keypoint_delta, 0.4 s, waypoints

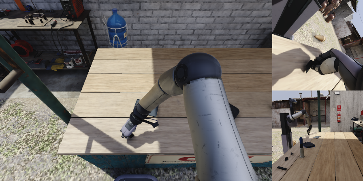R -41 616 217, -10 99 9, -71 0 -70, 0, tips 13 34 104, 19 45 105, 4 43 105, -9 36 47. Base. Head 0 50. Camera 647, 0 77 64, 100 0 0

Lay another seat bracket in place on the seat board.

R531512478440478541444478538t500512496i500494497m500493497r500500501 B500500500
